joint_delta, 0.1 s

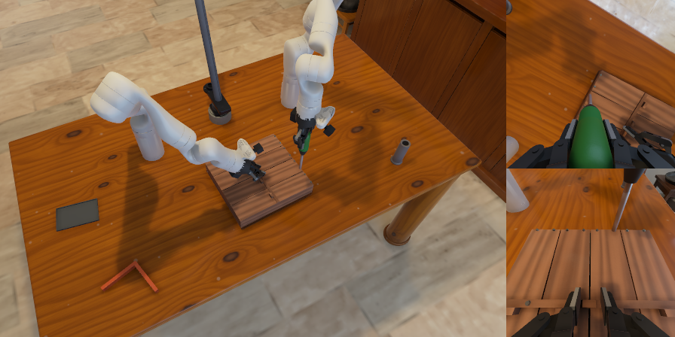R joints -10 46 -42 122 -47 12 120, 389 -13 850, -3 64 -77, 100 5 0, 28. L joints 2 24 -37 97 17 65 -73, 435 139 990, 1 2 -100, 50 -87 -1, 36. Camera 1078 -391 1966, -51 27 -82, 45 89 1

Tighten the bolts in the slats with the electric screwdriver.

R495501496504500496502500 L500499500498499503501464
